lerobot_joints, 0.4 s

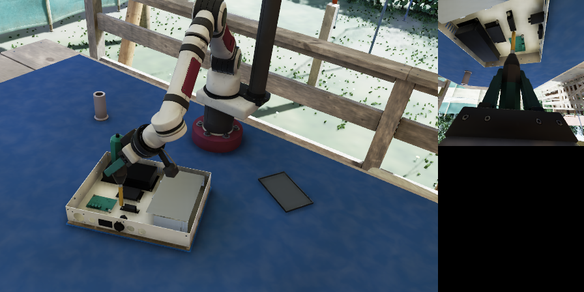R joints -17 44 85 -64 83 103, 449 -14 149, 1 -64 -77, 100 2 0, 34. Camera 969 546 768, -71 -39 -58, -54 84 9
{"j1.pos": -17.4, "j2.pos": 43.7, "j3.pos": 84.6, "j4.pos": -64.0, "j5.pos": 83.3, "j6.pos": 102.9, "grip.pos": 42}

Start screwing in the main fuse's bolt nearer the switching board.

{"j1.pos": -17.6, "j2.pos": 43.8, "j3.pos": 84.9, "j4.pos": -63.9, "j5.pos": 83.0, "j6.pos": 103.4, "grip.pos": 0}
